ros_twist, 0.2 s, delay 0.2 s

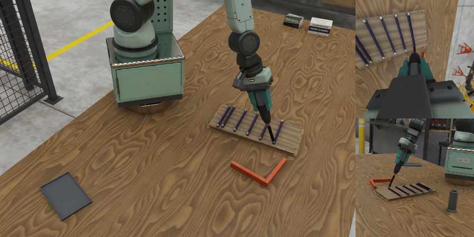R 323 328 157, 28 31 -91, 60 68 42, 30. Camera 1068 -147 809, -74 19 -65, 24 97 1

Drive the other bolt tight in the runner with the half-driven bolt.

twist: {linear: {x: 0.001, y: 0.057, z: 0.023}, angular: {x: -0.24, y: 0.21, z: 0.00}}
gripper: {position: 0.000}
